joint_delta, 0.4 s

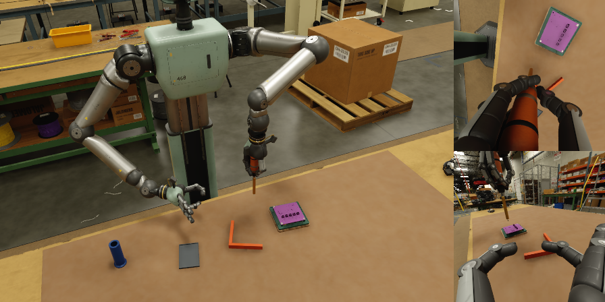R joints -3 49 -56 97 12 30 119, 413 -88 149, 57 82 -4, 82 -57 -1, 36, tips 0 -28 129, 23 103 129, 0 26 131, -23 103 129. L joints 101 29 -115 112 -67 6 2, 452 120 259, -7 -4 -100, 98 20 -7, 22, tips 0 18 145, 23 8 142, 0 -22 147, -23 7 142. Torso joints 871. Base. Camera 1501 -323 1190, -77 25 -59, 34 94 -5

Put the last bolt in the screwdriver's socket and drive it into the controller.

R501497499495500504499499t500500500i500500500m500500500r500500500 L511619451494507492369485t500480491i500500500m500530487r500500500 T503 B500500500
